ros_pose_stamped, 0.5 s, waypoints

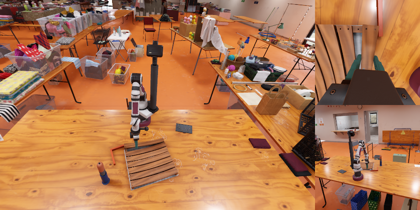R 233 182 41, 1 -1 -100, -57 -82 0, 37. Camera 667 728 979, -61 -50 -62, -66 75 5
pose: {position: {x: 0.2329, y: 0.1818, z: 0.0408}, orientation: {x: 0.955, y: -0.297, z: 0.009, w: 0.005}}
gripper: {position: 0.0370}

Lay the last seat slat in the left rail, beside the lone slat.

pose: {position: {x: 0.2321, y: 0.1822, z: 0.0296}, orientation: {x: 0.955, y: -0.297, z: 0.001, w: 0.003}}
gripper: {position: 0.0270}
